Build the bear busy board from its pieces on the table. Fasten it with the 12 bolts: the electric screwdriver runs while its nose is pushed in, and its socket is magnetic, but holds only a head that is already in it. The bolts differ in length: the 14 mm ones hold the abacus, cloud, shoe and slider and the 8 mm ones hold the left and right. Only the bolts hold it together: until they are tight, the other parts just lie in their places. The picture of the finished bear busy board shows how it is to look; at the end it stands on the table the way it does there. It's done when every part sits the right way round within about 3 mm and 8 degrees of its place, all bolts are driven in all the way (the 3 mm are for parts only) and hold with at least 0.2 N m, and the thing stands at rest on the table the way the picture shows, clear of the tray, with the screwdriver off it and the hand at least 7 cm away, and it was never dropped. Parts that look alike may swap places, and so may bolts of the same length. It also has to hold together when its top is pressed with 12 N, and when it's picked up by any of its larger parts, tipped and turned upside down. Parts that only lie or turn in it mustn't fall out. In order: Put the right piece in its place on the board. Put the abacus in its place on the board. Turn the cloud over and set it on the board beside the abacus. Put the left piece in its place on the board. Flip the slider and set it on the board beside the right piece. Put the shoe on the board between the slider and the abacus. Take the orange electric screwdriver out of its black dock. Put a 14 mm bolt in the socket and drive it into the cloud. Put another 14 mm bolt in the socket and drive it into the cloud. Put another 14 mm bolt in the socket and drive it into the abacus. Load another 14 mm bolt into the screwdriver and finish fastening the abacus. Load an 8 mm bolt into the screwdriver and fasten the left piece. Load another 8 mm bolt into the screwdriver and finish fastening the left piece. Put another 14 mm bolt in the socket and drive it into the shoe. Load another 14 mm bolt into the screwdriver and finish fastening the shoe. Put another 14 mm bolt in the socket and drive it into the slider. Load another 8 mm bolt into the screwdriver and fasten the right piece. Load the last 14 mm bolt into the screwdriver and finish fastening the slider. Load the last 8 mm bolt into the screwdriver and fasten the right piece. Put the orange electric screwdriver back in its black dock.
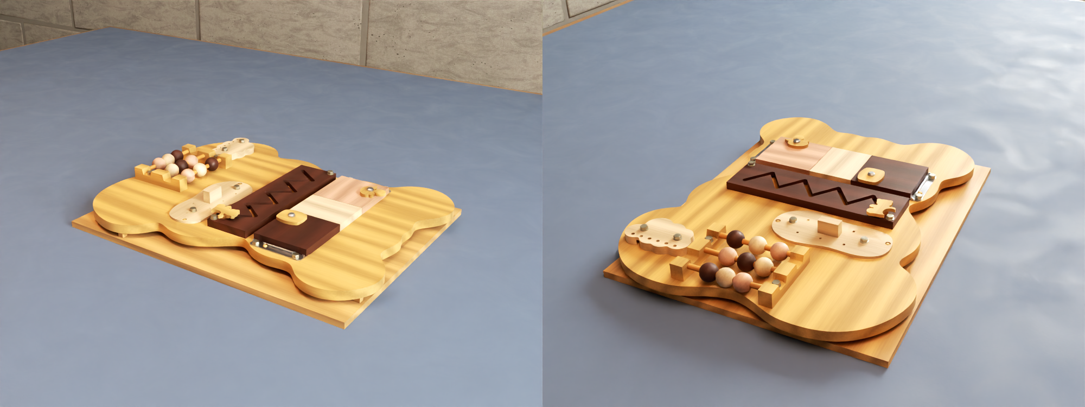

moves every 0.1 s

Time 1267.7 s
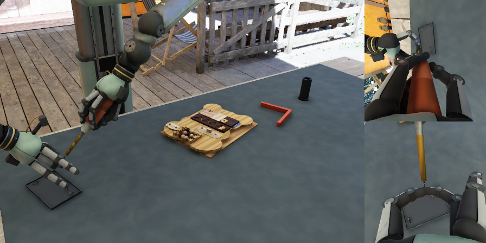C530 R416638439561570536551500414000t500493628i523593637m500505630r477591638e358545476 L438615453445577466566564540027t500515644i523500646m500470647r477499646e520534536

R500498503r500501499
Ri500504497
Rr500501499
hold
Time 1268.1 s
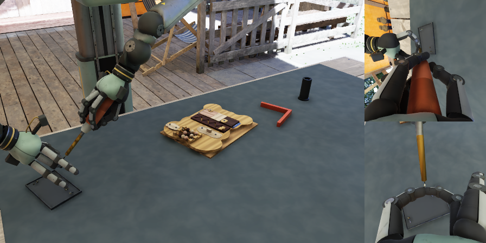C530 R416638439561570536551500414000t500493629i523596635m500505630r477592637e358545476 L438615453445577467566564540027t500515644i523500646m500470647r477499646e520534536

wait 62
Li500500499
hold
hold
hold
hold
hold
hold
hold
hold
hold
hold
hold
hold
hold
hold
hold
hold
hold
hold
hold
hold
hold
hold
hold
hold
hold
hold
hold
hold
hold
hold
hold
hold
hold
hold
hold
hold
hold
hold
Rr500501500 L502496503
Rt500499500i500502498m500501499r500504498 L509490507
